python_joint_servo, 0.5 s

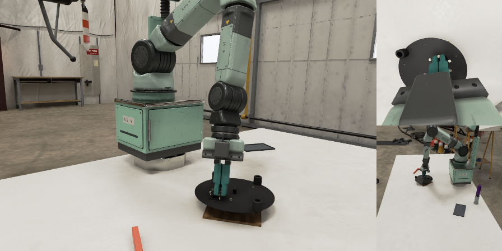R joints -10 50 -16 126 9 -5 47, 397 -106 817, 15 -22 -96, -82 -57 0, 6. Camera 806 -572 1091, -74 65 -19, 66 75 2
arm.servo_j([-0.168, 0.880, -0.275, 2.208, 0.164, -0.083, 0.814])
arm.gripper.move(0.006)

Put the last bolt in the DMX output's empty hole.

arm.servo_j([-0.166, 0.895, -0.269, 2.204, 0.166, -0.095, 0.816])
arm.gripper.move(0.000)
